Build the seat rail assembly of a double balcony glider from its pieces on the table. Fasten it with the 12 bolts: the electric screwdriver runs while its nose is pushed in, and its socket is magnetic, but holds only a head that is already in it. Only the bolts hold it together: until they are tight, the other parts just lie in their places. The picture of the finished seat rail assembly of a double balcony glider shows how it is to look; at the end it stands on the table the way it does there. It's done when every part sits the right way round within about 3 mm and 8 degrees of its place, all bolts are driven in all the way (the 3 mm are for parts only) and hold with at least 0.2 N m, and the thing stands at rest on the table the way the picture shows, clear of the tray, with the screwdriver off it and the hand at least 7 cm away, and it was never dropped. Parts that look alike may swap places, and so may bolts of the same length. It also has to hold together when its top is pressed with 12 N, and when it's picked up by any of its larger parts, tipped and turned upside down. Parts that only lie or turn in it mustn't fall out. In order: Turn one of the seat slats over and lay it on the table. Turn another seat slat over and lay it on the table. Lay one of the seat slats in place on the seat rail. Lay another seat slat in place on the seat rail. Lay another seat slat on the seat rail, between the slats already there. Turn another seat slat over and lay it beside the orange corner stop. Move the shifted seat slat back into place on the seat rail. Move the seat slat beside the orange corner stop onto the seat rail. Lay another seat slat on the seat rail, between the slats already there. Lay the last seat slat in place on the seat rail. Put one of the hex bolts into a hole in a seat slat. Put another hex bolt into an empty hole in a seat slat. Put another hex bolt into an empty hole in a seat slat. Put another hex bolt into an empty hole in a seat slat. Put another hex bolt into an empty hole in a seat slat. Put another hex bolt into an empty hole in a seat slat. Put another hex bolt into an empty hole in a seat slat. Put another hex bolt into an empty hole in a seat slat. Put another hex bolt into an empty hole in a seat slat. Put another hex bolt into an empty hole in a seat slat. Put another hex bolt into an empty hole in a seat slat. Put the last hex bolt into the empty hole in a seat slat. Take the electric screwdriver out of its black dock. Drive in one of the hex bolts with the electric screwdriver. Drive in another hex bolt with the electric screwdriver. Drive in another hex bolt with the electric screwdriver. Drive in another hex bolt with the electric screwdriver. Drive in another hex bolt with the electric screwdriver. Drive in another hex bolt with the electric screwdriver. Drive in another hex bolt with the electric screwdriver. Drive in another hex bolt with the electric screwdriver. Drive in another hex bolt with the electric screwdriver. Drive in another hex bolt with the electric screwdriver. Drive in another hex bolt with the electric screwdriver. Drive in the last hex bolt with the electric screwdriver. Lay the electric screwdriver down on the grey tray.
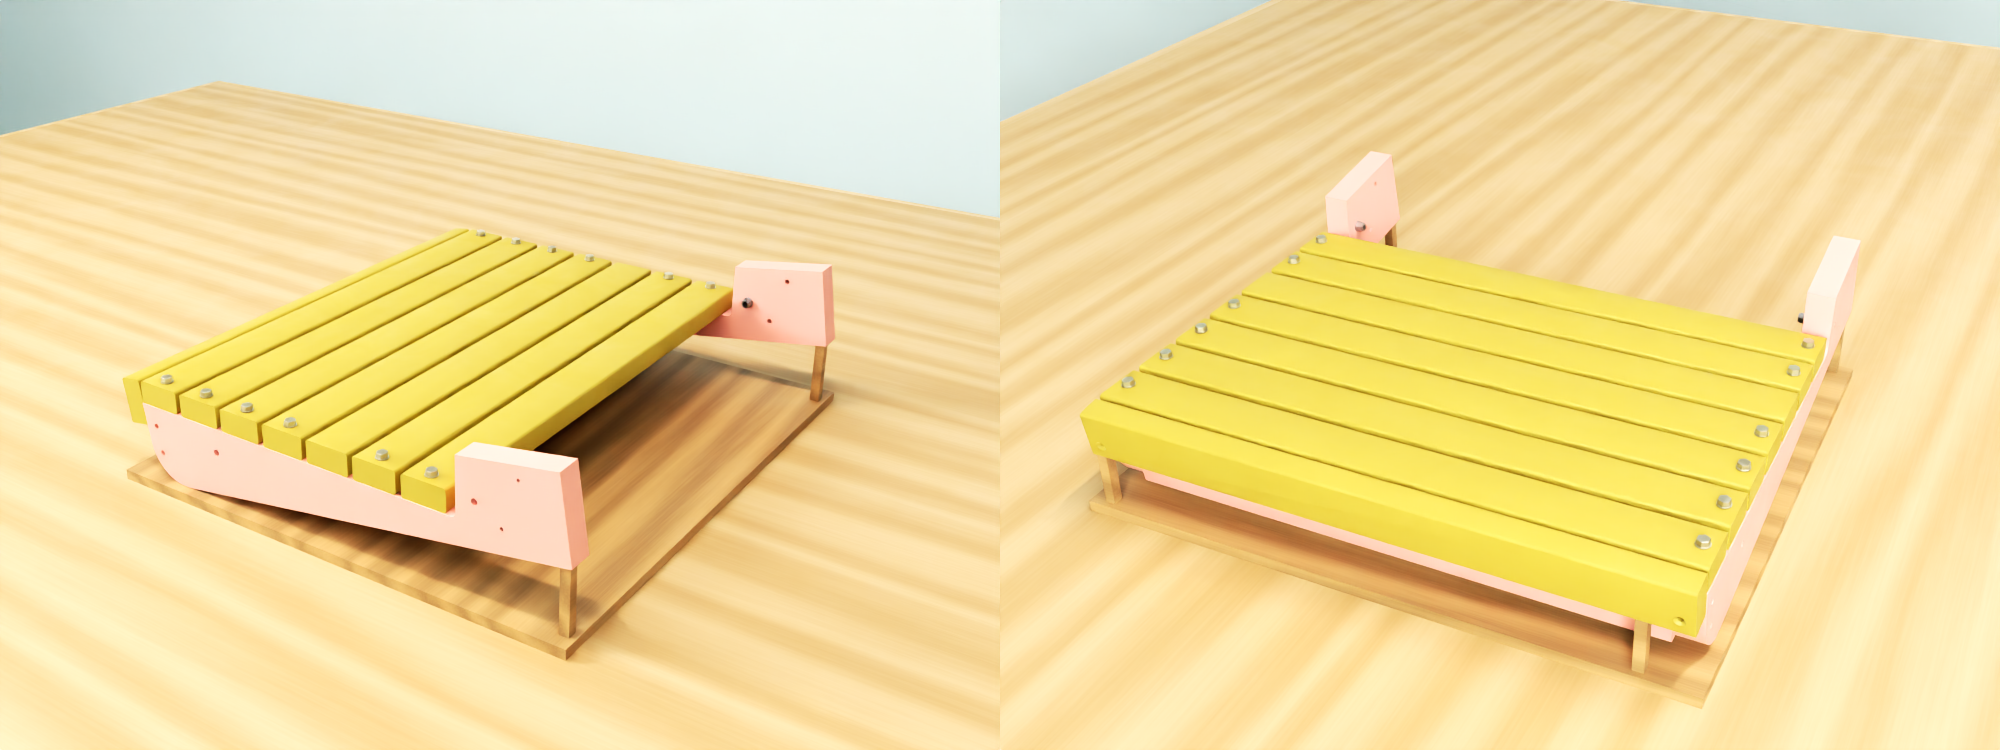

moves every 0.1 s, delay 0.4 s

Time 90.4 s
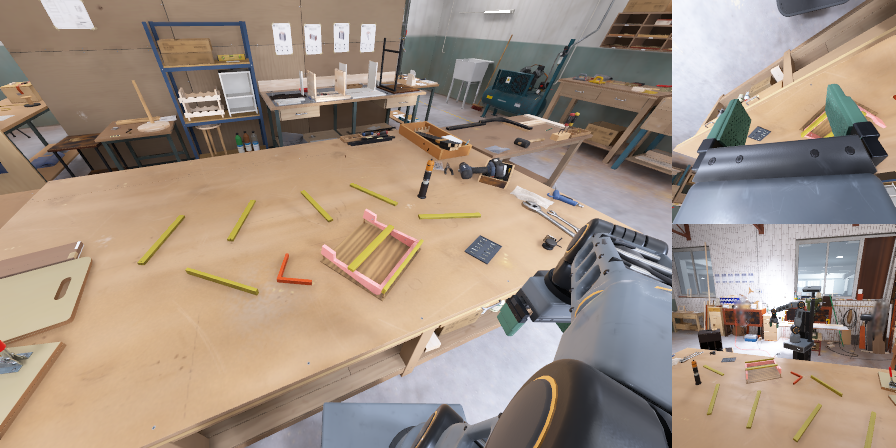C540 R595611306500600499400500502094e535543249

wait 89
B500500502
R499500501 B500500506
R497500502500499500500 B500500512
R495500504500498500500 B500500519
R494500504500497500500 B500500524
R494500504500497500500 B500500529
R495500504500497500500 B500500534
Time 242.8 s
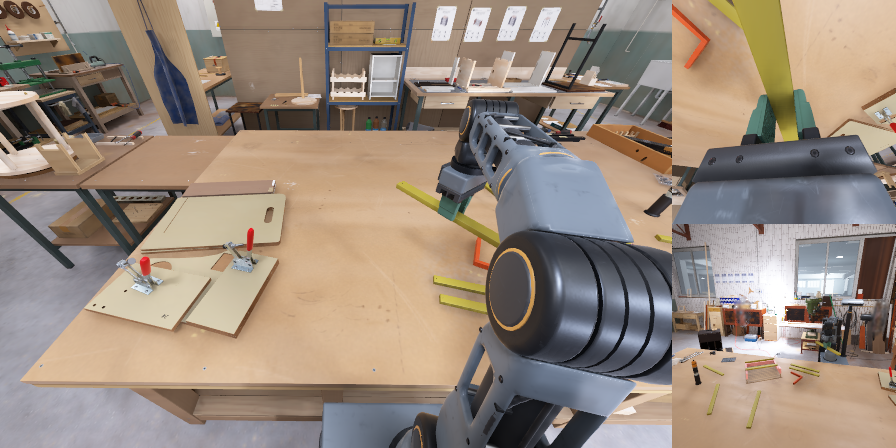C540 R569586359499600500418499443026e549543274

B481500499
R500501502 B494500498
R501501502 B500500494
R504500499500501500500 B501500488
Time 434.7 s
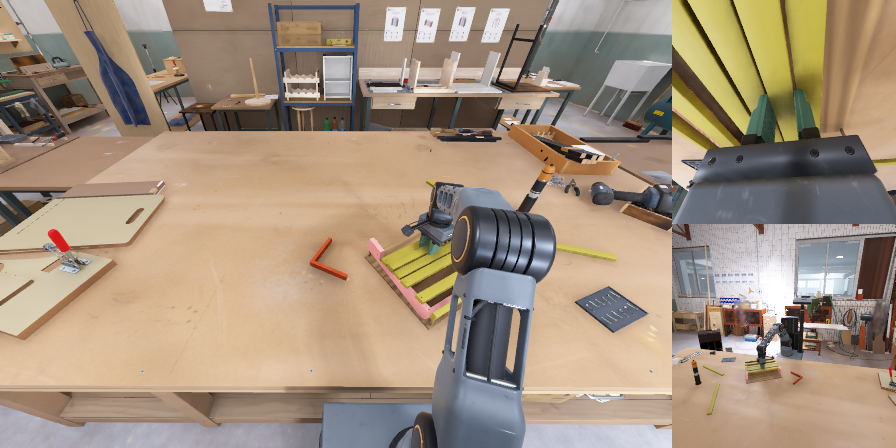C540 R578642385500600500451499587026e558561309

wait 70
R500500500500500500515
R500500500500500500510
hold
hold
hold
hold
hold
R500498499
R500496499
R500490498500501500500
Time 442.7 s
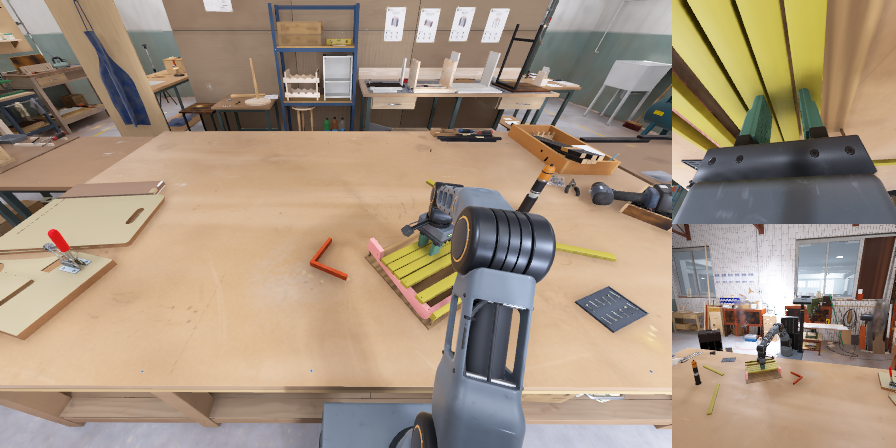C540 R578642385499600500451499587036e558561309

R500484496500501500510
R500477492500502500500
R500471487500504500500
R501464483500505500500
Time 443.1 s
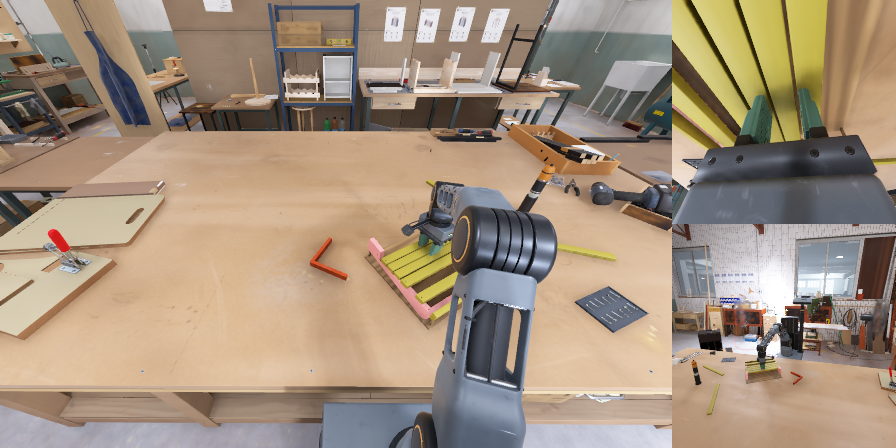C540 R578640385499600501452499588036e558560308

R502461480500506500500
R501460478499506500500
R500460478499506500500
R500460479499506500500
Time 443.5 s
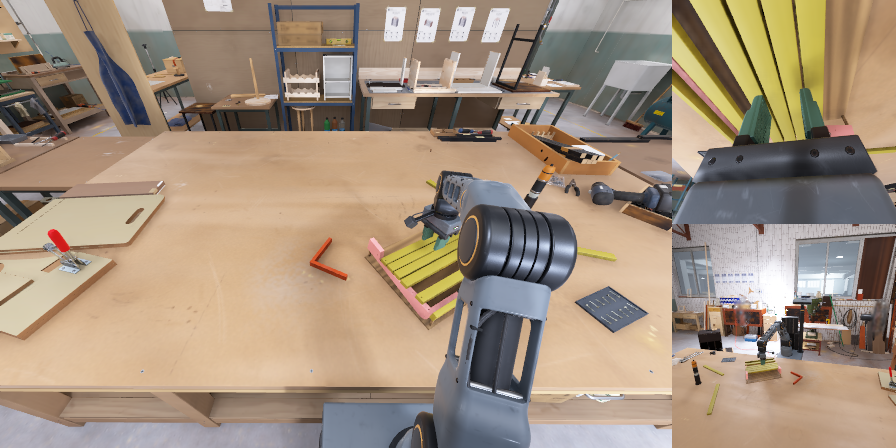C540 R578627380500600501456499590046e556554301

R500460479500506500500
R500460479500506500500
R500461479499505500500
R500466481499505500500
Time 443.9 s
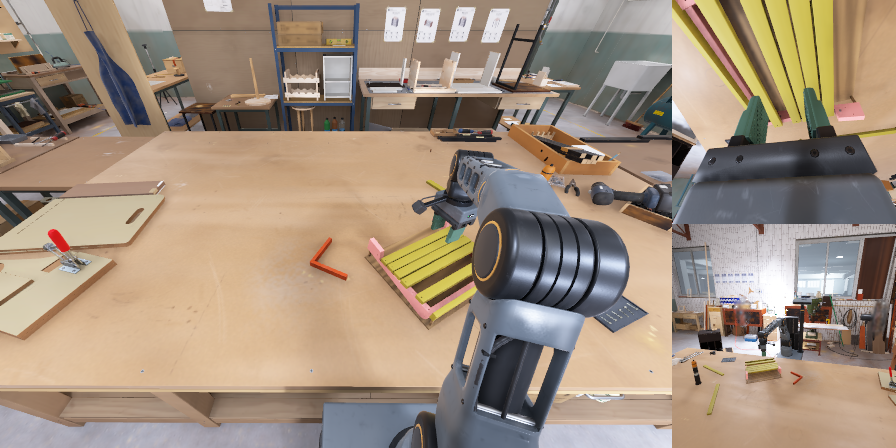C540 R578612371500600501464499593046e555549292

R500471482500504500500
R500479485500503500500
R500487490
R500494495
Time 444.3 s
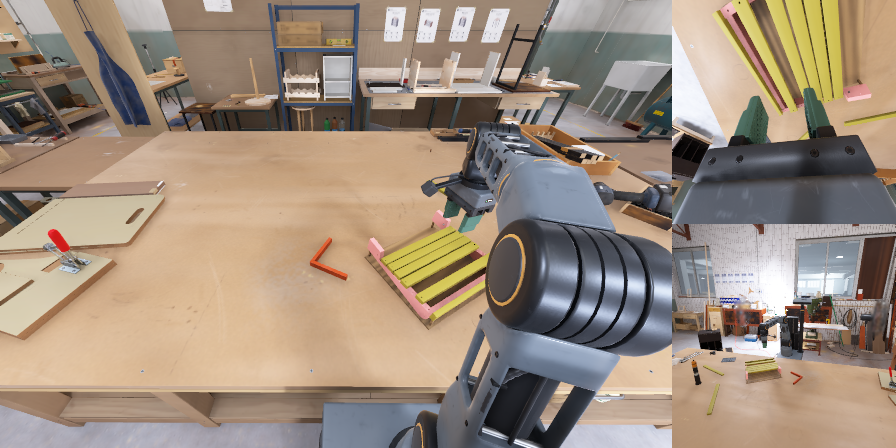C540 R578595362500600500472500596046e552545282

hold
hold
hold
hold
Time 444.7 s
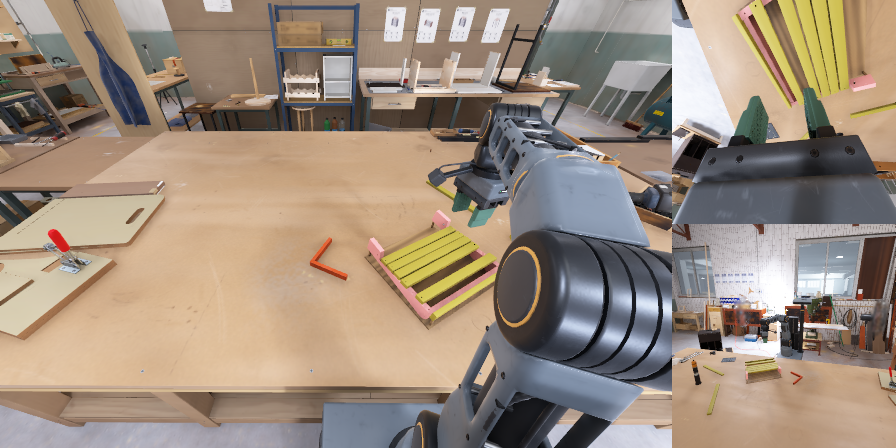C540 R578587357500600501475499597046e551543276

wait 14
B496500500
B485500500
R500499499 B471500500
B458500499
B448500499
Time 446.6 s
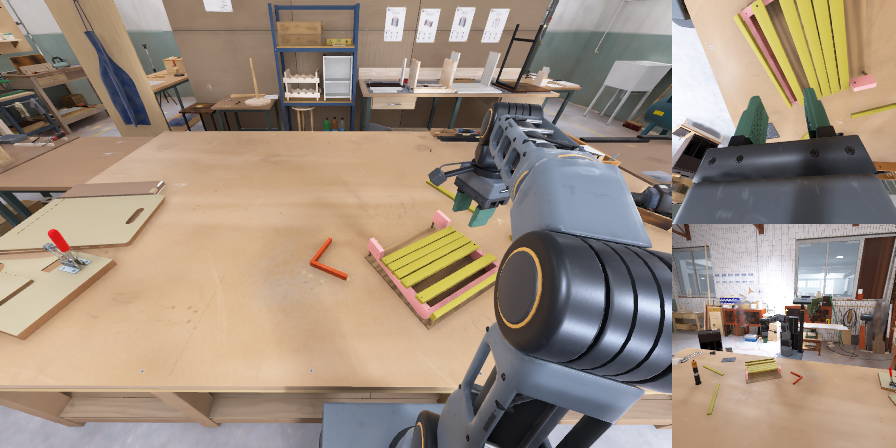C540 R578587356500600500475500597046e551543276

R501499499 B443500499
B441500500
B443500500
B450500500
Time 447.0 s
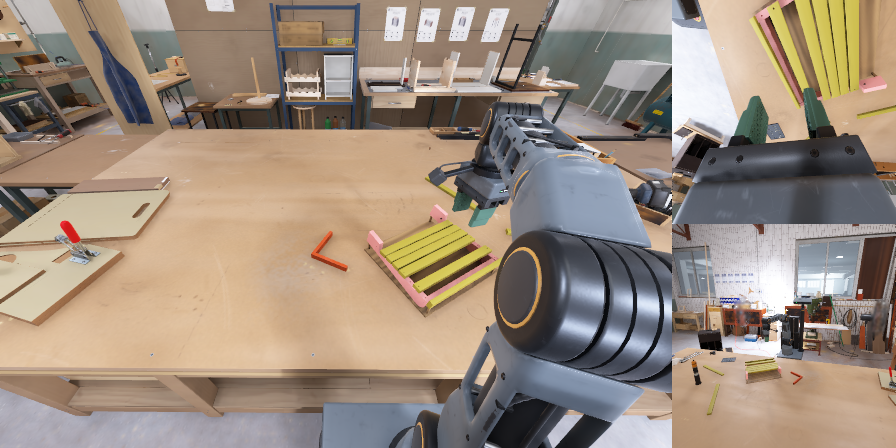C540 R578587356500600500475500597046e551543273

B459500500
B472500500
B487500500
B497500498
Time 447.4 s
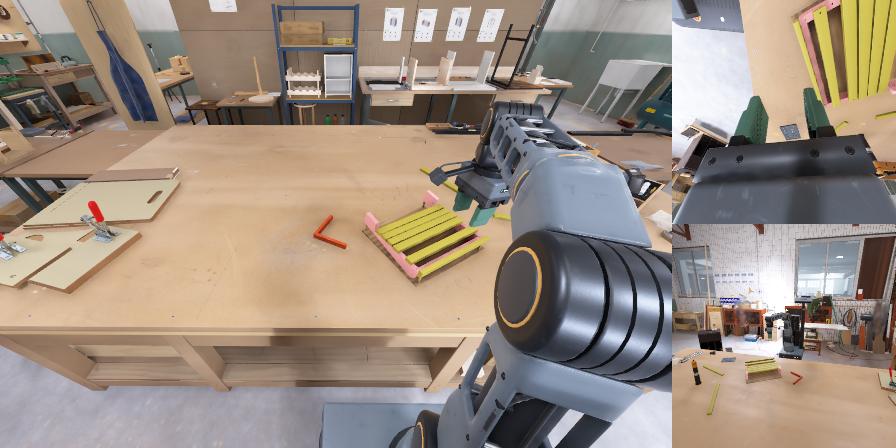C540 R578586356500600501475499597046e551543274

R502501501499501500500 B501500492
R506500498500502500500 B501500484
R511500497500503500500 B500500475
R513500496500503500500 B500500468
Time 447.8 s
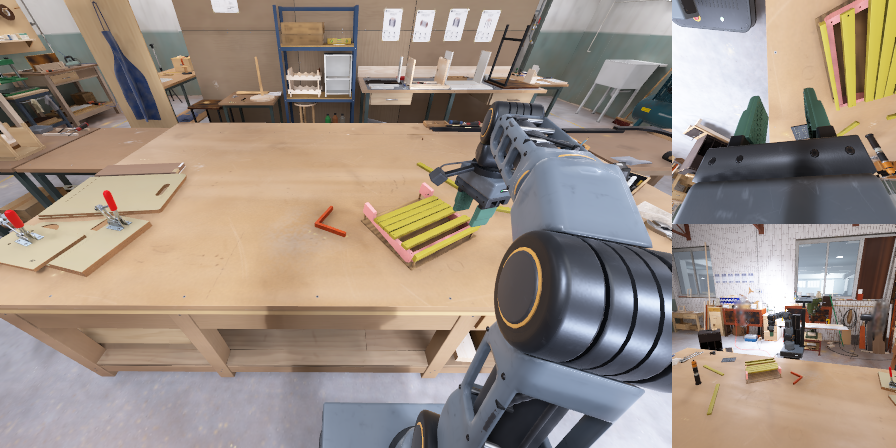C540 R578586356500600501475499597046e551543276

R513500495500503500500 B500500461
R513500496500503500500 B500500455
R512500496500503500500 B500500449
R512500496500503500500 B500500443
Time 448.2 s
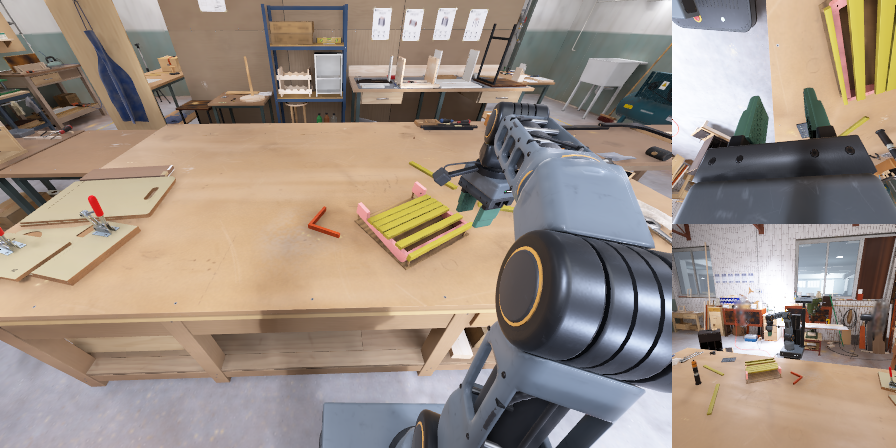C540 R581586356500600500478500598046e552543276

R511500496500503500500 B500500437
R510499496500503500500 B500500432
R509500496500503500500 B500500428
R508500496 B500500425
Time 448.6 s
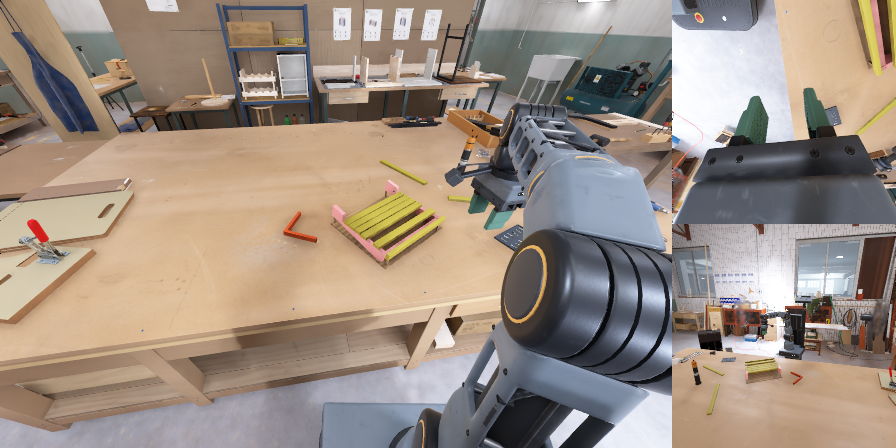C540 R587586353500600500483500599046e554544276

R507500497500502500500 B500500421
R506500498 B500500419
R505500498500501500500 B500500417
R504500498500501500500 B500500416
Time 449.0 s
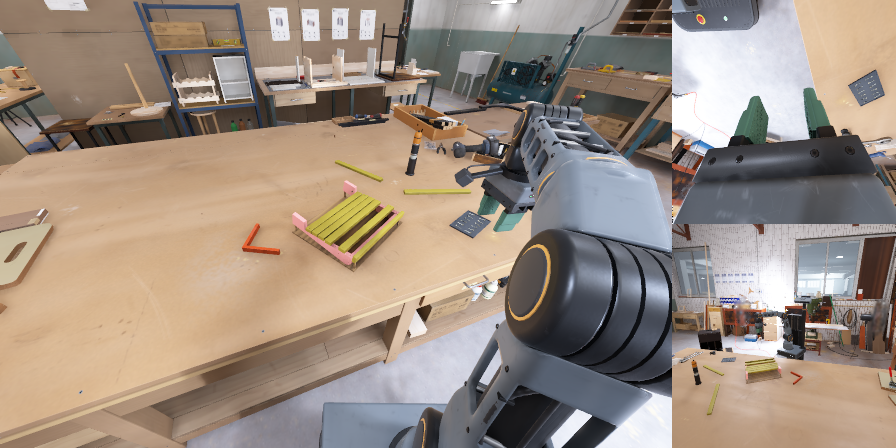C540 R590586352500600500487500599046e554544276

R503500499 B500500415
R502500499 B500500416
R500500500 B500500417
R498500500 B500500419
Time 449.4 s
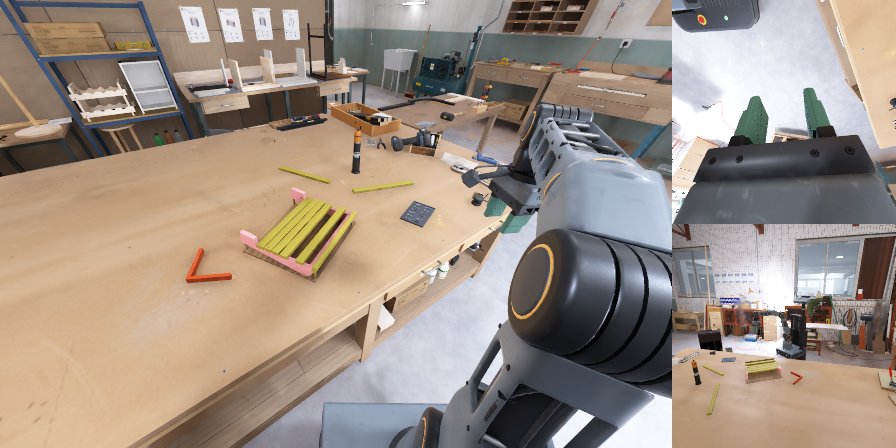C540 R593586351500600500489500599046e555544276

R497500501 B500500422
R497500502500499500500 B500500425
R496500502 B500500428
R494500502500499500500 B500500433
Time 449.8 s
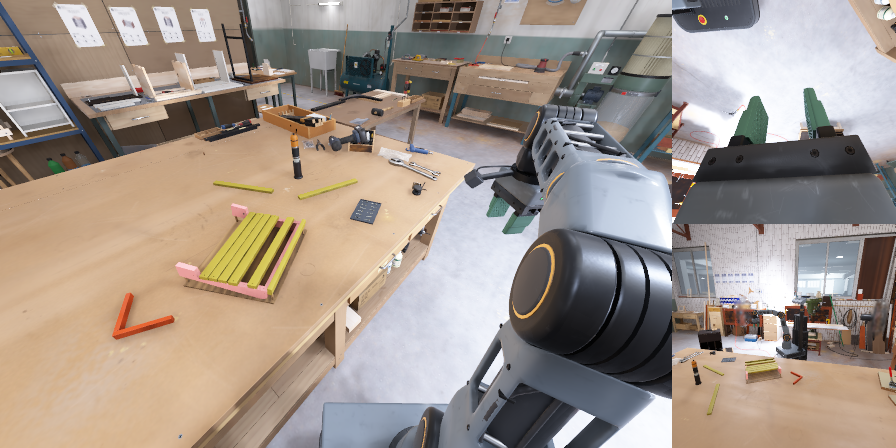C540 R594586350500600500490500599046e555544276

R493500503500498500500 B500500439
R492500504500497500500 B500500445
R491500504 B500500450
R490499503500498500500 B499500456
